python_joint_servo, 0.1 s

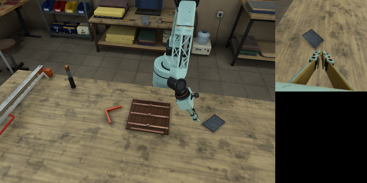R joints 48 31 125 58 38 44, 571 -334 112, 40 33 -85, 61 -79 -2, 6. Torso joints 10. Base. Camera 912 -1122 1120, -56 45 -70, 63 78 0
arm.servo_j([0.831, 0.540, 2.186, 1.011, 0.657, 0.761])
arm.gripper.move(0.006)
torso.move(0.010)
base.move(0.000, 0.000, 0.000)

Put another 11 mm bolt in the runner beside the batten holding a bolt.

arm.servo_j([0.808, 0.508, 2.157, 0.738, 0.554, 1.090])
arm.gripper.move(0.007)
